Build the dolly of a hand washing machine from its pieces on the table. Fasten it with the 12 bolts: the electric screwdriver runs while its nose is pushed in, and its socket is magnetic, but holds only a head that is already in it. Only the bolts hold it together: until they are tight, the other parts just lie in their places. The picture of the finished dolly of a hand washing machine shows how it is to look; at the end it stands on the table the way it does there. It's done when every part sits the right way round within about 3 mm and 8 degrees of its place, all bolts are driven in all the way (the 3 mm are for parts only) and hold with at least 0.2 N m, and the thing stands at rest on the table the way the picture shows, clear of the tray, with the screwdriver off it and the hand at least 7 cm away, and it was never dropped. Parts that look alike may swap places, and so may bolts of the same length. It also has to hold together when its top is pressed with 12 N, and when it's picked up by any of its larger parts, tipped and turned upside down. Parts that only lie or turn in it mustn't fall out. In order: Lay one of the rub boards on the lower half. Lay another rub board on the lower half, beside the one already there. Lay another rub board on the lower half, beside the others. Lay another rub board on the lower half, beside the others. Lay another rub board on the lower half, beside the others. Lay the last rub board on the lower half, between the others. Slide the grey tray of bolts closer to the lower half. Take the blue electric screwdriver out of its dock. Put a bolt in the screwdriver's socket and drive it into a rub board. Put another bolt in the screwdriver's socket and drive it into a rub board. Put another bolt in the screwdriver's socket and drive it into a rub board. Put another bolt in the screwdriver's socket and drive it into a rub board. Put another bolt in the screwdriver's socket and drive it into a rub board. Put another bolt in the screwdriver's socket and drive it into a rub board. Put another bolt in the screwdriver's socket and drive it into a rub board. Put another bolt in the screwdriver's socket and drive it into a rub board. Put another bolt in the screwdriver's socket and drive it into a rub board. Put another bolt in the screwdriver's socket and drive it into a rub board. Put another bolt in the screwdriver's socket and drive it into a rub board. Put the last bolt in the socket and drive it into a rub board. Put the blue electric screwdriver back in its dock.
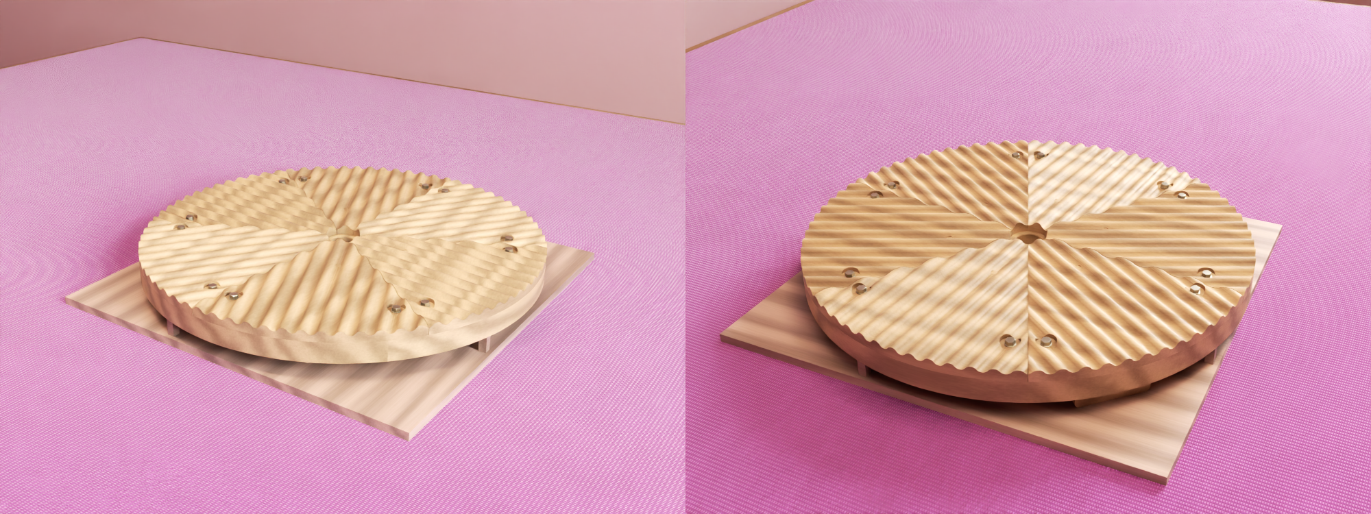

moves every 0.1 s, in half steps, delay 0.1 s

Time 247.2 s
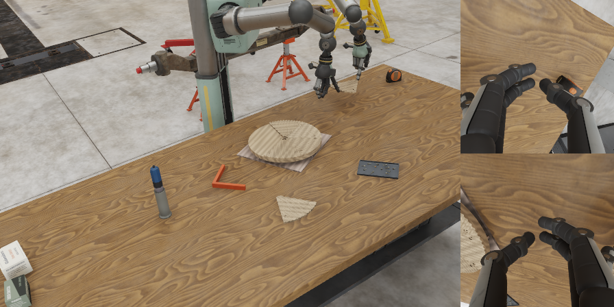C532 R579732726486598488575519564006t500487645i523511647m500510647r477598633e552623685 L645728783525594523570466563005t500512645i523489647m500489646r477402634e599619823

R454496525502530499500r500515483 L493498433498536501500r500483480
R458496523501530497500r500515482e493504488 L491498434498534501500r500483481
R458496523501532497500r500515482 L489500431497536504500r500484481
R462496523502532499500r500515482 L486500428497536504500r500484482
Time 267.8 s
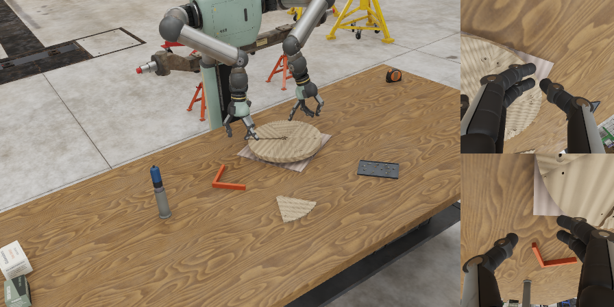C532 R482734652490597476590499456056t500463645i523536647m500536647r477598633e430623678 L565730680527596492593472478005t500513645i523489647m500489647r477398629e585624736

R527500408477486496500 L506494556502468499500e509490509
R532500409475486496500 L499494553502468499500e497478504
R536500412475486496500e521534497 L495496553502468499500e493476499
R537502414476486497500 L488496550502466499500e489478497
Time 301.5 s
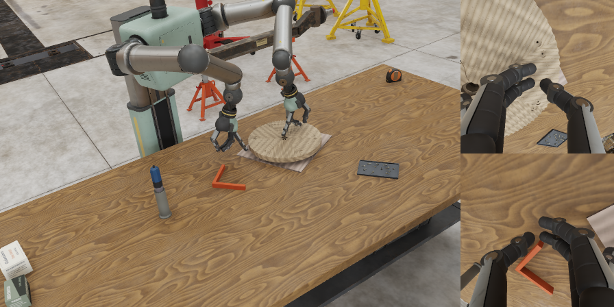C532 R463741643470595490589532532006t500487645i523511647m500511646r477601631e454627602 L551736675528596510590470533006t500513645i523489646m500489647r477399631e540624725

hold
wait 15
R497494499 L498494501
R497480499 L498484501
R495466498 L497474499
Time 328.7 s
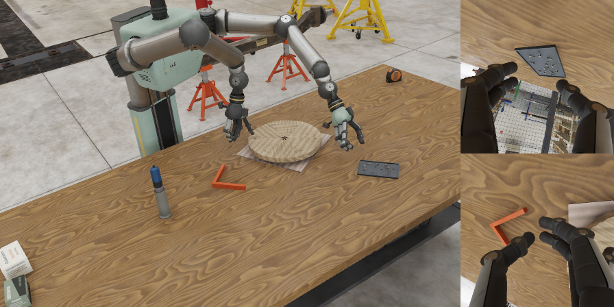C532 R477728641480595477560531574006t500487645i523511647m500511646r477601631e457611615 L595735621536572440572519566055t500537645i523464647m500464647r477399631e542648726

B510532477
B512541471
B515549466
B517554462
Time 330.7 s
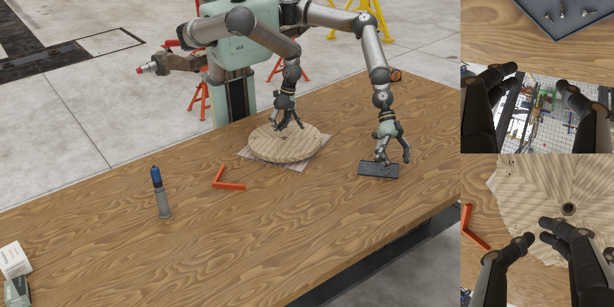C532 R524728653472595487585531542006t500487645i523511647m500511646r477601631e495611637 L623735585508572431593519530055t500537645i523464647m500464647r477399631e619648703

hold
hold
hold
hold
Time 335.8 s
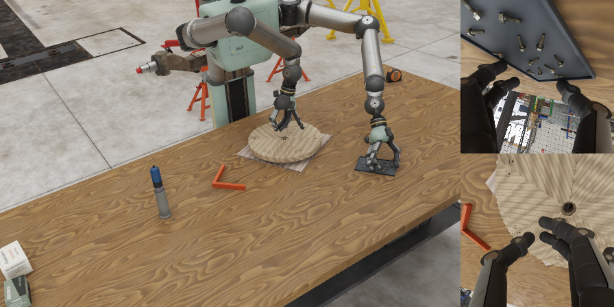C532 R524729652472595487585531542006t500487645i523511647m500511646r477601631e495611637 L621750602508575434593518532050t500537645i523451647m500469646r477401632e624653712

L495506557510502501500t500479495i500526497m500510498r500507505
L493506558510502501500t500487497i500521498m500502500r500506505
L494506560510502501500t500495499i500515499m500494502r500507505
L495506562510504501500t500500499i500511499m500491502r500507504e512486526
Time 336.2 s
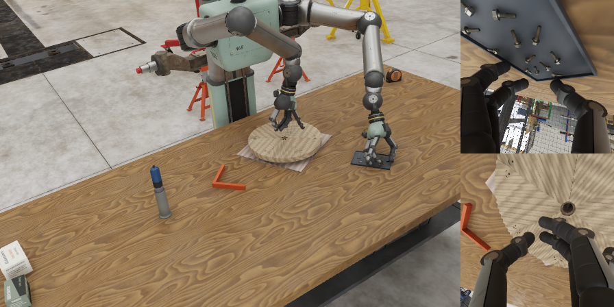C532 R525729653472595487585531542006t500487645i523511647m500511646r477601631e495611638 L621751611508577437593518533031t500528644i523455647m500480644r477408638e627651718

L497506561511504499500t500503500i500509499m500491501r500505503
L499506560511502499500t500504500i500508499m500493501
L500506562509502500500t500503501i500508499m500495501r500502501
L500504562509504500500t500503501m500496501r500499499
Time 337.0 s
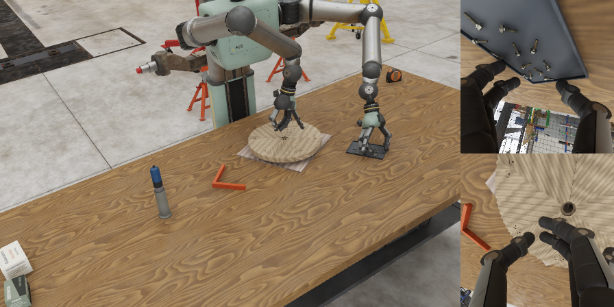C532 R524729653472595487585531542006t500487645i523511647m500511646r477601631e495610637 L621751631507582444593516534050t500536645i523448647m500468646r477412640e632647731

L492506561510502501500t500483496i500519498m500509498r500505503
L488506557510502501500t500504500i500501500m500492501r500484488e505490522
L490504553509500500500t500508501i500499501
L492504552509500500500t500510501i500498502r500485489
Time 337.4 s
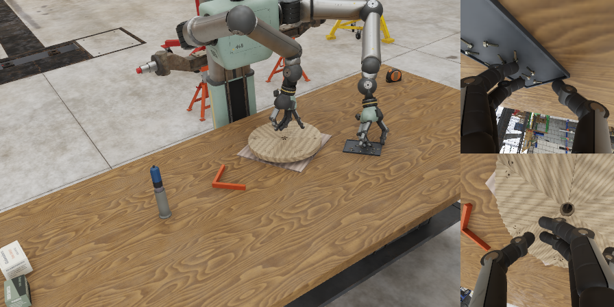C532 R525728653472595487585531542006t500487645i523511647m500511646r477601631e496610637 L621751643506585448593514534044t500533644i523466645m500471645r477408637e634645739

L493506554507500501500t500506501i500498502r500494495
L497506552507500501500
L498506551509500500500t500499500
L500506550t500497500i500506500
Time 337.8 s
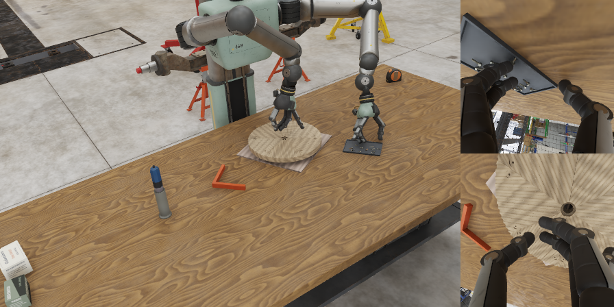C532 R524728653472595487585531542006t500487645i523511647m500511646r477601631e495610637 L620751653505587452593514534059t500541645i523458647m500464646r477398629e635644746

L499506548506500499500i500508499e503510535
L500506546508500498500i500508499
L499506553510502497500i500513499
L499504553508504498500i500518499
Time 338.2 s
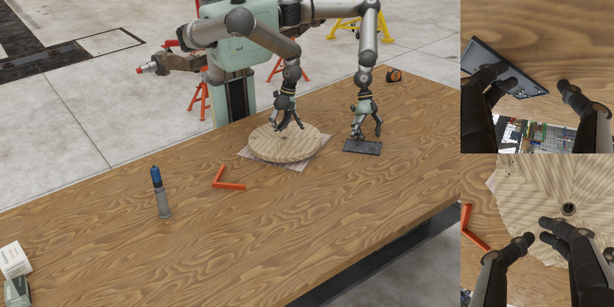C532 R524729652472595487585531542006t500487645i523511647m500511646r477601631e494611637 L620751660505589455592513536056t500538645i523452647m500464646r477398629e636645753

L498506551508504498500i500520498
L499506548508504498500i500522497
L500506546508504498500i500524497
L502506545508504498500i500525496
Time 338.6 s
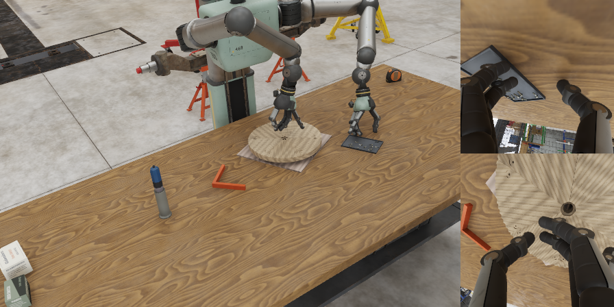C532 R524728653472595487585531542006t500487645i523511647m500511646r477601631e495611638 L619751668505590457592512537056t500538645i523455647m500464646r477398629e636645759

L502506542508504498500i500525496
L501506540508504498500i500526495
L502506538
L503506535507504496500i500523495
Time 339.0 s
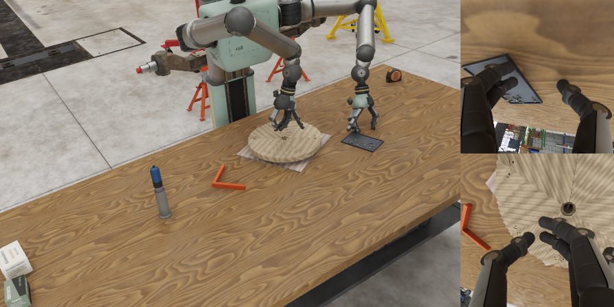C532 R524729653472595487585531542006t500487645i523511647m500511646r477601631e495611638 L619751674504591459592512537056t500538645i523462646m500464646r477398629e635645764

L504508532i500522496
L502508529505502497500i500522496
L502508529
L500508530507504496500i500521496
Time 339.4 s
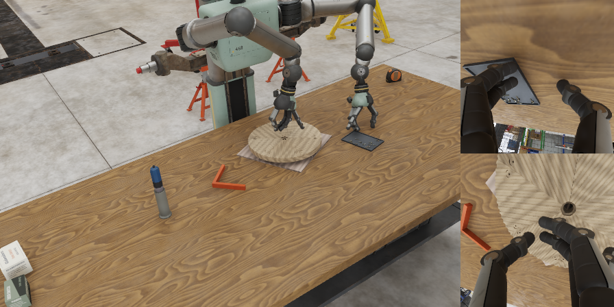C532 R524729653472595487585531542006t500487645i523511647m500511646r477601631e495611638 L619751677504592460592512537056t500538645i523465646m500464646r477398629e635645767

L501510527
L500506525i500519496
L501494522
L499478519
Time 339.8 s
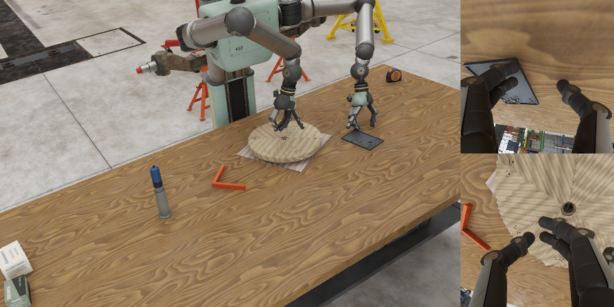C532 R524729653472595487585531542006t500487645i523511647m500511646r477601631e495611638 L619750679505592461592511537056t500538645i523468646m500464646r477398629e635644769

L500464512504504498500i500513497
L497454499t500497499i500499502m500503500e500482504
L496450497t500493499i500496503m500506500
L498448496t500490500i500499503m500509500
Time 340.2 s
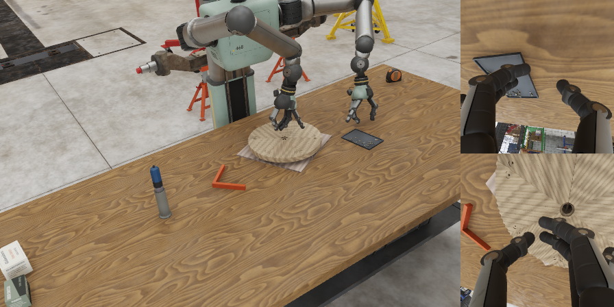C532 R525728653472595487585531542006t500487645i523511647m500511646r477601631e495611638 L620743681505593462593510536054t500537645i523481644m500465646r477398629e634643773

L498458501t500488500i500505502m500511500
L498468501t500488500i500509501m500512500
L498484501t500488500i500505500m500512500
Lt500488500i500505500m500512500
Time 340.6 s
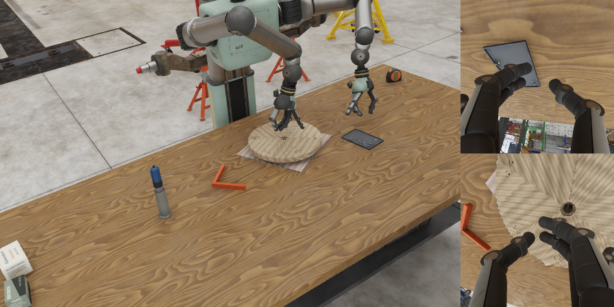C532 R524728653472595487585531542006t500487645i523511647m500511646r477601631e495611637 L620735681505593463593510536029t500525645i523485647m500478646r477398629e634641775

Lt500498499i500503499m500501499
Lt500489496i500512496m500508497r500503503
Lt500479490i500519492m500516493r500506505
Lt500470484i500524488m500524490r500506505
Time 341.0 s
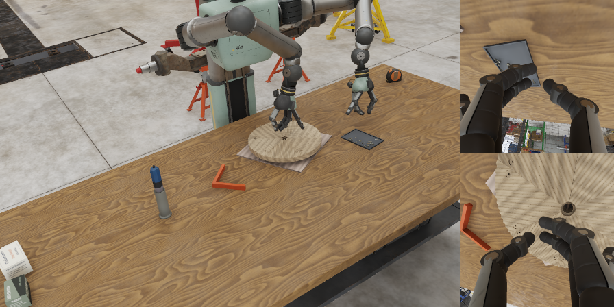C532 R525729653472595487585531542006t500487645i523511647m500511646r477601631e495611637 L620735681505593463593510536011t500515643i523493645m500486645r477399630e634640775

Lt500477487i500517491r500506505
Lt500485492i500506497m500514494r500506505
Lt500491496i500496503m500513495r500506505
Lt500511506i500477511m500497503r500502502
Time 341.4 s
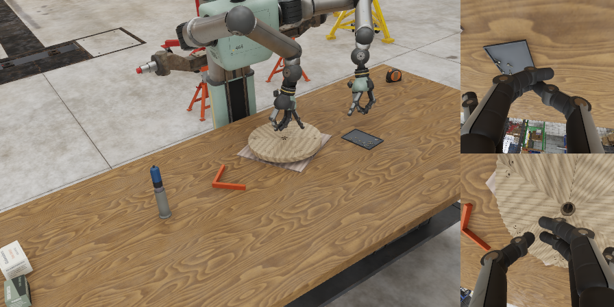C532 R525728653472595487585531542006t500487645i523511647m500511646r477601631e495611637 L620735681505593463593510536000t500503639i523511636m500491644r477406636e634640775

Lt500510506i500479510r500494495
Lm500498502
Lr500493494
hold
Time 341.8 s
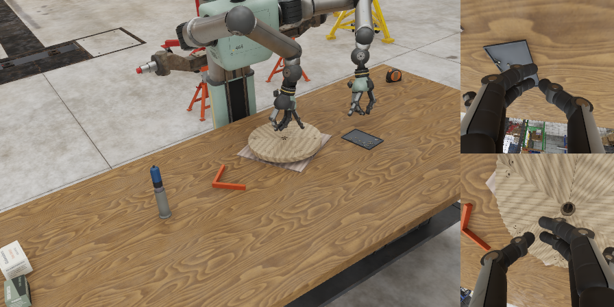C532 R525728653472595487585531542006t500487645i523511647m500511646r477601631e495611637 L620735681505593463593510536005t500511644i523490646m500489646r477405636e634640775

Lr500495496
Lr500496497
Lr500496497
Lr500496496
hold
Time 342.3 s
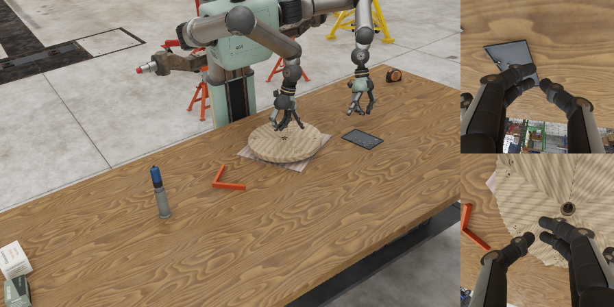C532 R525728653472595487585531542006t500487645i523511647m500511646r477601631e495611637 L620735681505593463593510536006t500512645i523489646m500489646r477401632e634640775

Lr500496496
Lr500498498
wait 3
Lr500495496
hold
Lr500496496
Lr500497497
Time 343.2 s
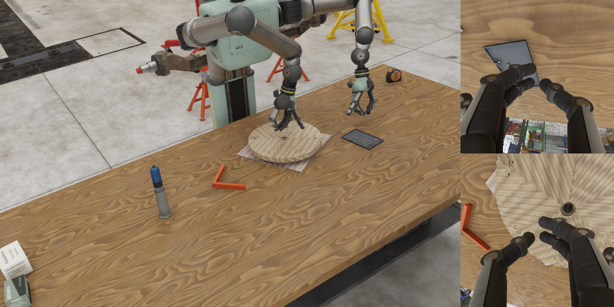C532 R525728653472595487585531542006t500487645i523511647m500511646r477601631e495611637 L620735681505593463593510536006t500512645i523489646m500489646r477401632e634640775

Lr500497497
Lr500497498
hold
Lr500497497
Lr500498498
hold
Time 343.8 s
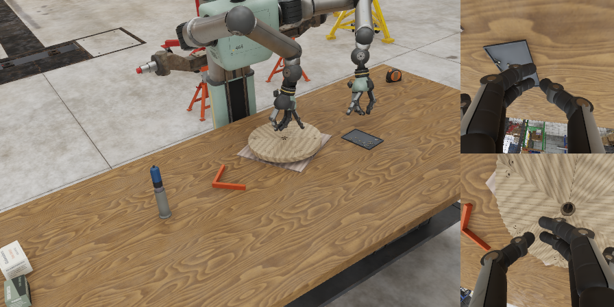C532 R525728653472595487585531542006t500487645i523511647m500511646r477601631e495611637 L620735681505593463593510536006t500512645i523489646m500489646r477399630e634640775

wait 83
L497498499t500502500i500498500m500498500
R499498503 L500498488500494500500t500506500i500494500m500495500
R503498505 L502498474500488500500t500509500i500491500m500492500
R507500508 L505498454499482498500t500511500i500489500m500489500
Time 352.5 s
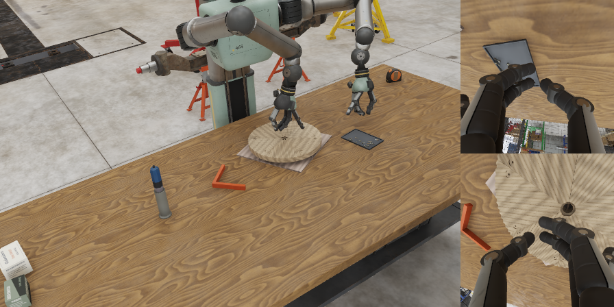C532 R525728653472595487585531542006t500487645i523511647m500511646r477601631e495611637 L620735680505593463592510537009t500514645i523488646m500487646r477397629e634640773

R508500510 L508498439499474498500t500512500i500488500m500488500
R508498511 L512498425499468498500t500512500i500488500m500488500
R511498512 L512500418496464497500t500513500i500488500m500488500e502490394
R512500514 L512500414495462496500t500511500i500490500m500489500
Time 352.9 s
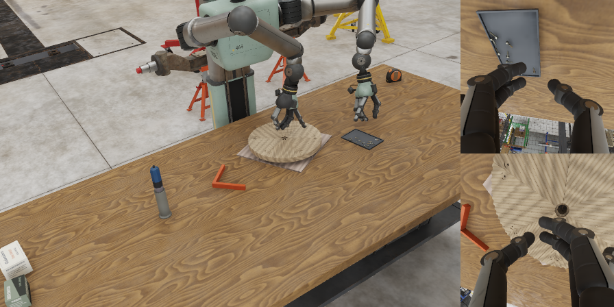C532 R527728655472595487585531542006t500487645i523511647m500511646r477601631e497611639 L622735667513592464584509554034t500526645i523474647m500475647r477397629e636639758

R512498514 L512498414495464496500t500508500i500493500m500493500
R511496512 L510496422495468498500
R508498511 L509500438495472498500
R505498509 L507498455495480498500
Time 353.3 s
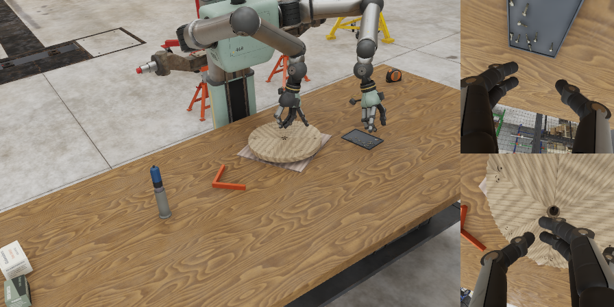C532 R530728657472595487585531542006t500487645i523511647m500511646r477601631e499613641 L626735648524591466567510574054t500536645i523465647m500465647r477397629e634638736

R501500506 L503498471496488497500
L500498487
hold
R498498501 L498498501500500500500
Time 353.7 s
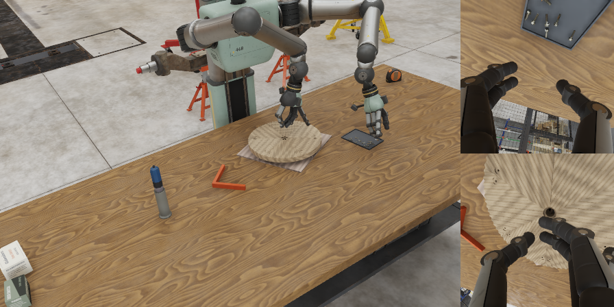C532 R531729658472595487585531542006t500487645i523511647m500511646r477601631e500613642 L627736641528590467559511580055t500537645i523464647m500464647r477397629e632639728

Re505496502
hold
hold
hold
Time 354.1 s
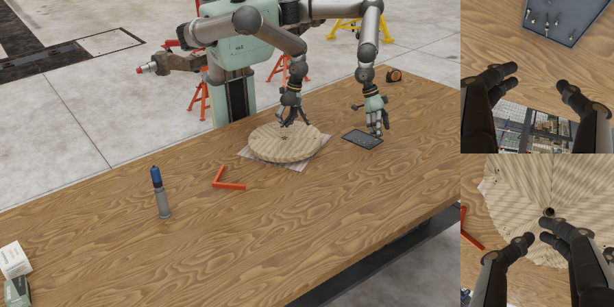C532 R531728658472595487585531542006t500487645i523511647m500511646r477601631e501612642 L627735641528590467559511580055t500537645i523464647m500464647r477397629e632638728

L498500501
L498512501
L496528502
L496542502
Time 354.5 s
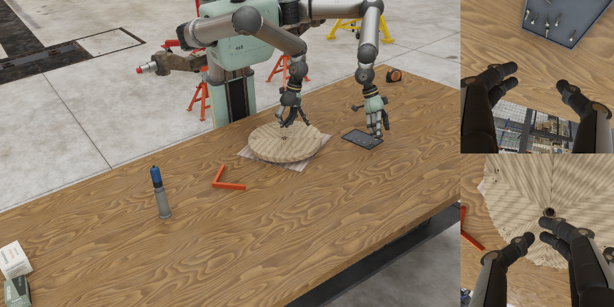C532 R531728658472595487585531542006t500487645i523511647m500511646r477601631e501612642 L627737641528590467559511580055t500537645i523464647m500464647r477397629e632639727

L497546499
L498540501
L498528501
L498520501
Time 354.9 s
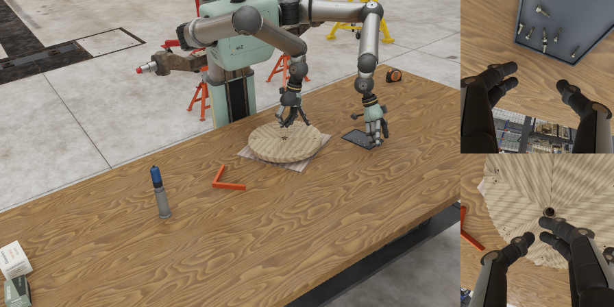C532 R531728658472595487585531542006t500487645i523511647m500511646r477601631e501612642 L627747641528590467559511580055t500537645i523464647m500464647r477397629e631644726

L496516502499500498500
L498512501
L498510501
hold
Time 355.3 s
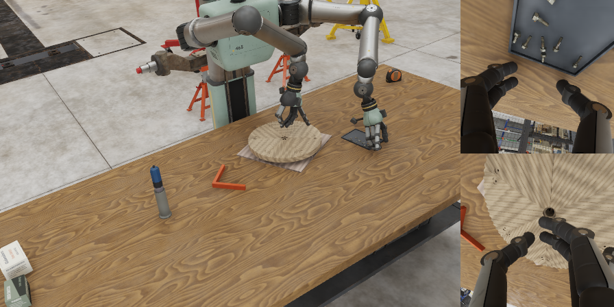C532 R531728658472595487585531542006t500487645i523511647m500511646r477601631e501612642 L627751641529590467559511580055t500537645i523464647m500464647r477397629e631646725

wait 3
L496500502
L496502502
L496502505
L495502507
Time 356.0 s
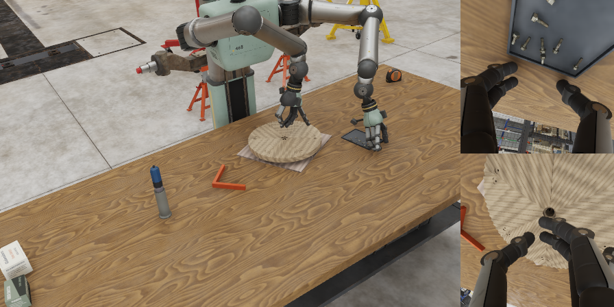C532 R531728658472595487585531542006t500487645i523511647m500511646r477601631e501612642 L627752641529590466559512580055t500537645i523465646m500464647r477397629e631647725

L493502508i500499501
L490502510
L488502511i500500501
L483502511502506499500
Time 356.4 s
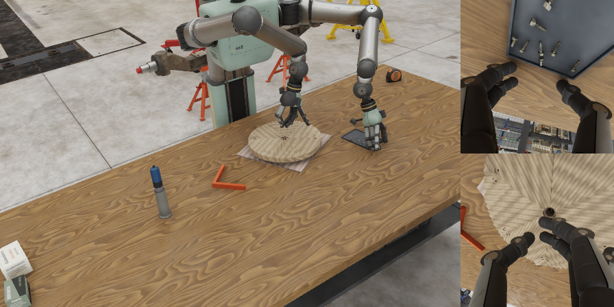C532 R531728658472595487585531542006t500487645i523511647m500511646r477601631e501612642 L627752642529590466558512580055t500537645i523463647m500464647r477397629e631647726

L480502513503512501500
L480502513503514501500i500502500
L476504518503514501500e504494507
L470504523503516501500
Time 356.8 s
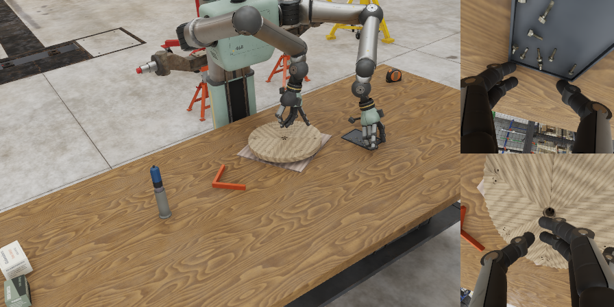C532 R531729658472595487585531542006t500487645i523511647m500511646r477601631e501612642 L625751643527590464563512577055t500537645i523462647m500464647r477397629e632647728

L469508526505518502500i500503500
L468510529505518502500i500503500
L467512532504518503500i500503500
L465512535505518504500t500501500
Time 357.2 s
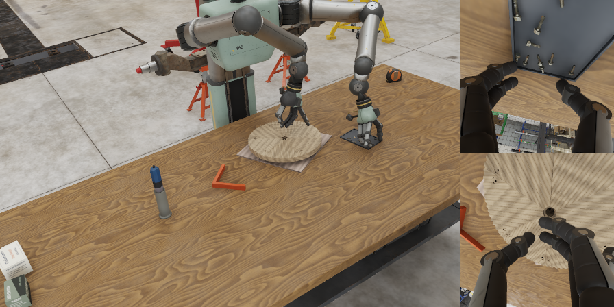C532 R531729658472595487585531542006t500487645i523511647m500511646r477601631e501612642 L621750645523589461572511568055t500537645i523464647m500464647r477397629e633645731

L464512538507518505500
L470512532505518504500i500501500
L470512532504518503500
L472512536504518503500
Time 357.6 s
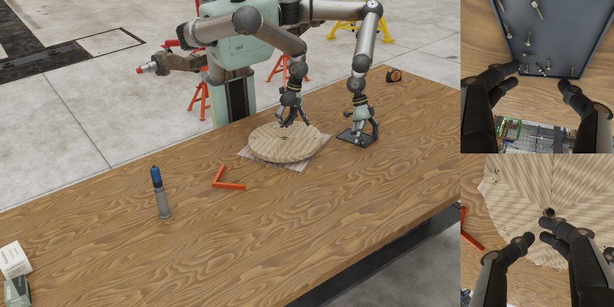C532 R531728659472595487585531542006t500487645i523511647m500511646r477601631e501612642 L616750650516590460582511557058t500540645i523465647m500464647r477397629e634645736

L471512539506518503500t500498500m500501500
L472512540506520503500t500494499i500505499m500504499r500502502
L472512540505520504500t500488499i500511499m500508499r500506505e503498519
Re501502502 L475510541504520503500t500480497i500517498m500512498
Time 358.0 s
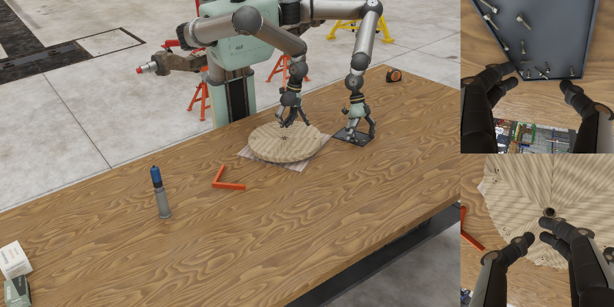C532 R531729658472595487585531542006t500487645i523511647m500511646r477601631e501612642 L611751654510591459589510544060t500543645i523461647m500465646r477397629e635645741

L474510544508518502500t500477496i500519497m500513498r500506505e503500521
L474510548507518501500t500485497i500514498m500507499r500506505
L483512544504518500500t500493499i500512498r500506505
L491510542504520500500t500511502i500502500m500489502r500493494
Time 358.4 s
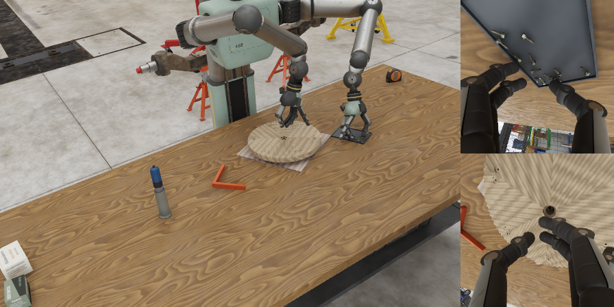C532 R531728658472595487585531542006t500487645i523511647m500511646r477601631e501611642 L607751660503591459594511532028t500524643i523466647m500478644r477404635e635643746

L491510542504520498500t500515502i500500499m500486502r500494495
L491508542505520497500t500513502i500502499r500495496
L492506539505520497500i500507499r500496496
L494506535505520497500i500513499e500508521
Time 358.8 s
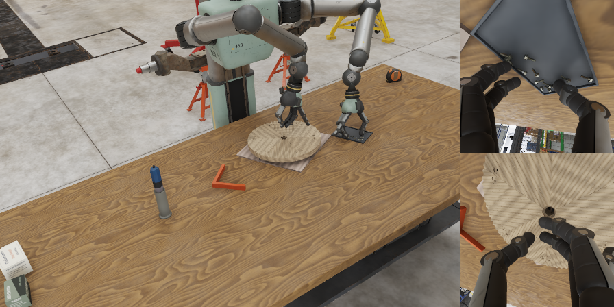C532 R531728658472595487585531542006t500487645i523511647m500511646r477601631e502611642 L604751666498591459597512520050t500534644i523453647m500467646r477402633e636644752

L496502534505520497500i500517499r500496496
L498502533505518497500i500520499r500498498
L498502530504516498500i500522498r500495496
L500508525504514498500i500523498
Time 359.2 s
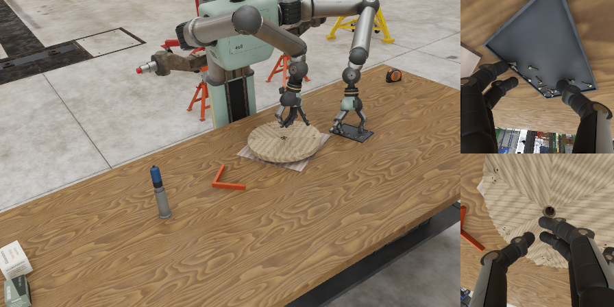C532 R531728658472595487585531542006t500487645i523511647m500511646r477601631e501612642 L603751671494592461599511509055t500537645i523453647m500465646r477402633e636644757

L501508522503512496500i500523497
L503502521504512495500i500523497
L503502521i500524496
L504508516503508496500i500523496
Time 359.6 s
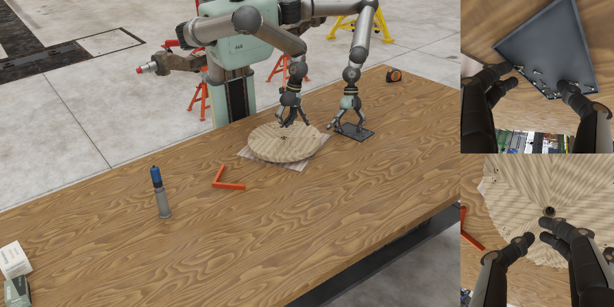C532 R531728658472595487585531542006t500487645i523511647m500511646r477601631e501612642 L602751674491592462599511502055t500538645i523459647m500465646r477399630e636644759

Li500522496
L507496512i500522496
L507482512
L506466506
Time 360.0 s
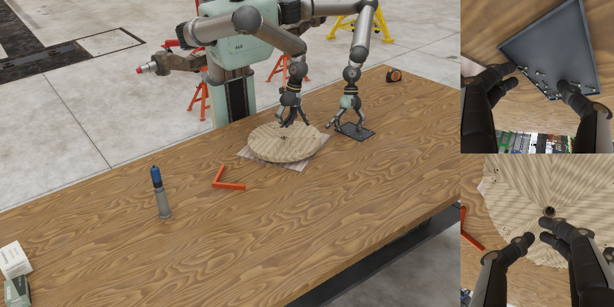C532 R531728658472595487585531542006t500487645i523511647m500511646r477601631e501612642 L602751675490592463599511500055t500538645i523464647m500465646r477398630e636644760

L501456502t500498500i500505499m500501500
L497450499t500495500i500489503m500505500
L496446500t500491500i500486503m500508500
L497452499t500489500i500489502m500511500
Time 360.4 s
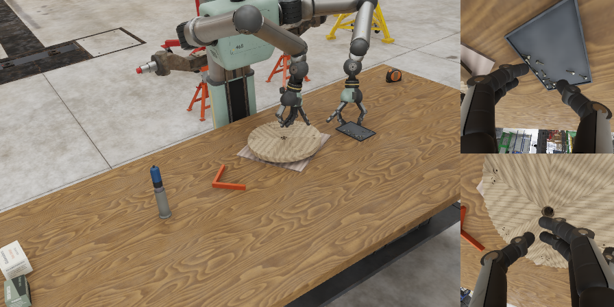C532 R531728659472595487585531542006t500487645i523511647m500511646r477601631e501612642 L603742676491593463600510499053t500536645i523477645m500466646r477398630e635642764

L498464501t500488500m500512500
L498480501t500488500m500512500
Lt500488500m500512500
Lt500491500i500501500m500507500
